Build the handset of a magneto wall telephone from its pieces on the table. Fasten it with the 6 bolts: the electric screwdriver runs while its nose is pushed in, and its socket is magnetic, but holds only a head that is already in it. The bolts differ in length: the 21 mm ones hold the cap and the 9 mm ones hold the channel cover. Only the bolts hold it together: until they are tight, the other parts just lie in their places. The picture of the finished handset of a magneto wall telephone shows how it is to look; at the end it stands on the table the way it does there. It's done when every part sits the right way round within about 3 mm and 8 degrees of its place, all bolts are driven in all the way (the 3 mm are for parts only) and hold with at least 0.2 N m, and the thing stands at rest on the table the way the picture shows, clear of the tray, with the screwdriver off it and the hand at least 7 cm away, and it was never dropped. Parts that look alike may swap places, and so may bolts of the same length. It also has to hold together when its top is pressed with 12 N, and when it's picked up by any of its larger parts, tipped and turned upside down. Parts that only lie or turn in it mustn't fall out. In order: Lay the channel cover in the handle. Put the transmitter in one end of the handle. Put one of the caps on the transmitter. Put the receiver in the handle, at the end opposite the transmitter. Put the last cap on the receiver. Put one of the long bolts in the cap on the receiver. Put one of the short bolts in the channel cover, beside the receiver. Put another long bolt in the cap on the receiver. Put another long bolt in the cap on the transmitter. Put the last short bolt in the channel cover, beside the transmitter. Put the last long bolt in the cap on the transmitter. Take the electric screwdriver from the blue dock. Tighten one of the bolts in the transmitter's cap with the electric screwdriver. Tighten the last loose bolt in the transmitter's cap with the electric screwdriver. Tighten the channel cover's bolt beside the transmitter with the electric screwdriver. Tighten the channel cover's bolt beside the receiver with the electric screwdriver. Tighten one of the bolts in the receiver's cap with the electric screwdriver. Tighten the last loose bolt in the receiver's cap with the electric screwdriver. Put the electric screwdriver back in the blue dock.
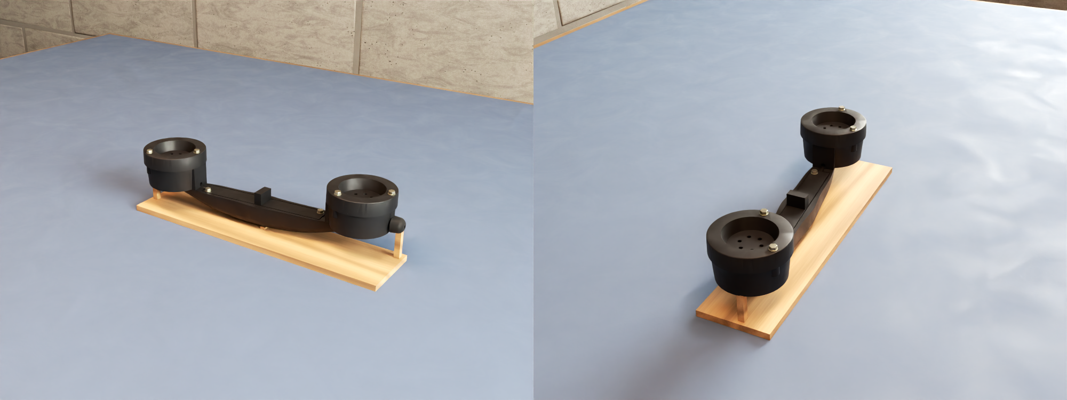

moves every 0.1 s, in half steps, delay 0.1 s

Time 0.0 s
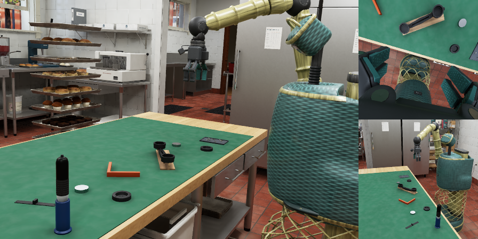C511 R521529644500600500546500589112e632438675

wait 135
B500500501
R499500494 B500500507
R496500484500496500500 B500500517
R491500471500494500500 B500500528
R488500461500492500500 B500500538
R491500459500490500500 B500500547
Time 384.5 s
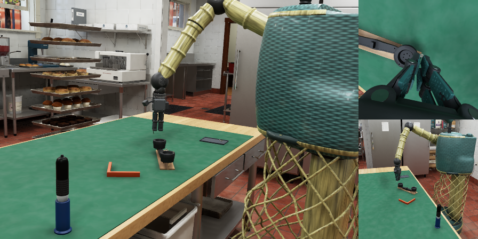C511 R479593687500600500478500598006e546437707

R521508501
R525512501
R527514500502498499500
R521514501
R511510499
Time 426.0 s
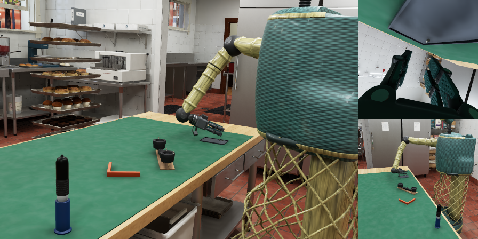C511 R565609757594534508491501600040e576488759

hold
R499500498
hold
hold
hold
hold
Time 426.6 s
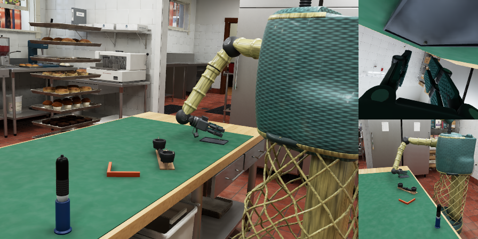C511 R565610757594534509490500599040e575489758

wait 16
R500500500500500500494
R500502500
R500506500500500500486
R500508500
R502510499500502500494
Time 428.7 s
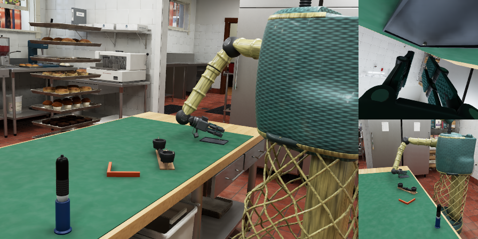C511 R565611757594534509490500599026e574490758

R500510500
R500510500500502500496
R500510500500502500500
R500510500
R500510500
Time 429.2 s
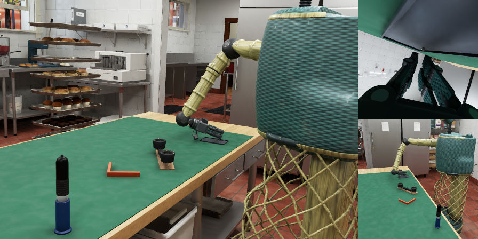C511 R565614757594534508492500600013e574492758

R500508500
R498506501501502502500
R498506501
R500506500500500500500
R501506497
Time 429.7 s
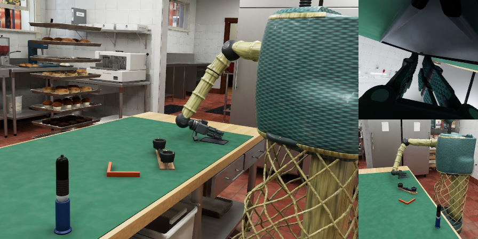C511 R565616757594534507493500600013e574494757

R501506497
R500500500
hold
hold
hold
hold
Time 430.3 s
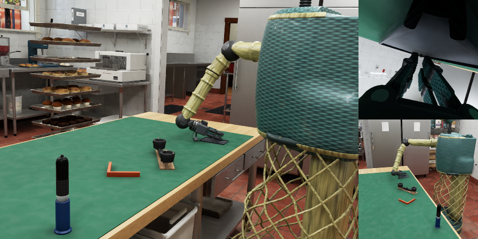C511 R565617757594534507492500600013e573494757

hold
hold
hold
R499498498500500500487
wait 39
R502498499
R502492499
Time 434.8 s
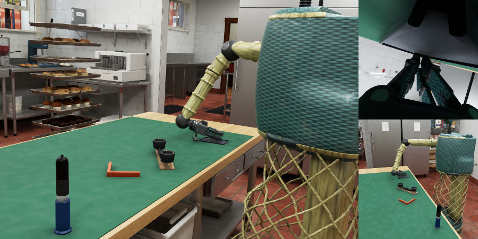C511 R565617757594534507492500600006e573494757

R499484498
R492474488500498504500
R482466476498496510500
R469464457497494517500e507450501
R459466442498494523500
